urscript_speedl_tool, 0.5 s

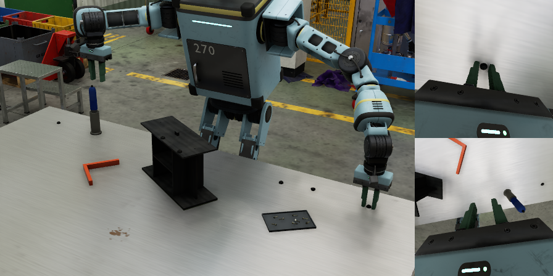R -400 670 1950, 0 100 0, -87 0 50, 34. L 532 954 1538, 0 100 0, -86 0 50, 22. Base. Camera 966, 0 42 91, 100 -1 0

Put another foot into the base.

speedl(in_tool([0.000, 0.000, 0.000, 0.00, 0.00, 0.00]), a=5) # right
rq_move(176) # right
speedl(in_tool([0.000, 0.000, 0.000, 0.00, 0.00, 0.00]), a=5) # left
rq_move(225) # left
set_base([0.000, 0.000, 0.000])
